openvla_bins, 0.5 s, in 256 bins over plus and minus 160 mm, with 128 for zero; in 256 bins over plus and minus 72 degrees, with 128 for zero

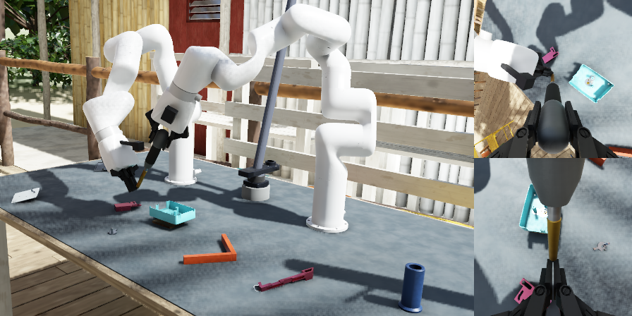R -322 76 1448, 44 89 -9, -52 17 -84, 2. L -216 -56 1353, -45 77 45, 87 48 4, 35. Camera 518, 4 -97 -22

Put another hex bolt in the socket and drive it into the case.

128 129 128 128 128 128 34 128 128 128 128 128 128 0
